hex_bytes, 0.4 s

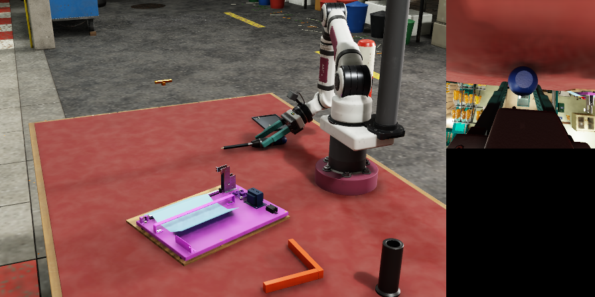R 115 672 1676, -84 47 -27, 30 0 -95, 46. Camera 1456, -1 38 92, 100 2 0

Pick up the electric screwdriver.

8507FC82E7FC7FE7F17A7
